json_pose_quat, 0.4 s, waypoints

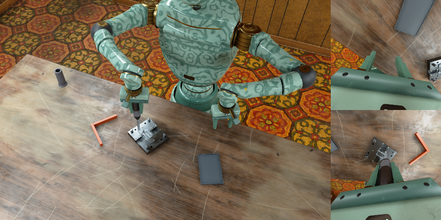R 566 -79 215, 0 -1 -100, 34 -94 1, 29. L 427 260 122, 0 -1 -100, 51 -86 1, 56. Base. Camera 1304 407 1279, -57 -27 -77, -41 91 -2
{"right": {"position": [0.566, -0.079, 0.215], "rotation": [0.003, 0.985, 0.174, -0.002], "gripper": 0.029}, "left": {"position": [0.427, 0.260, 0.122], "rotation": [0.003, 0.965, 0.263, 0.000], "gripper": 0.056}, "base": [0.000, 0.000, 0.000]}

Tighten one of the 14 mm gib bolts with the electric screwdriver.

{"right": {"position": [0.567, -0.077, 0.184], "rotation": [0.002, 0.985, 0.174, 0.000], "gripper": 0.019}}
